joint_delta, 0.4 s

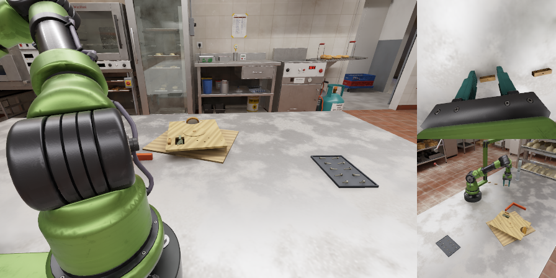R joints -26 57 65 107 -81 70 -24, 122 393 12, 0 0 -100, -84 -55 0, 46. Camera -174 -122 314, 90 -2 -43, -3 -100 -1

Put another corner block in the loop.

R501499500500502498500497
